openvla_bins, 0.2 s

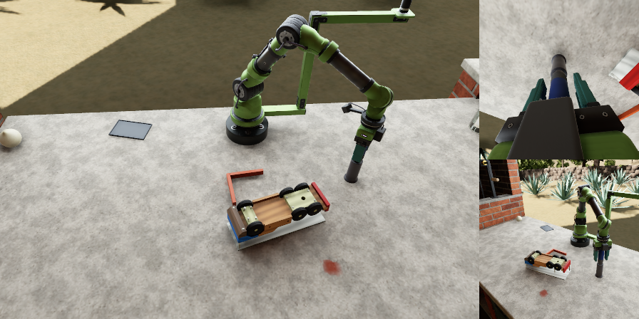R 398 -25 1135, -1 69 72, -57 59 -58, 56. Camera 1685, 1 -70 -71

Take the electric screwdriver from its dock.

128 129 129 128 128 128 43
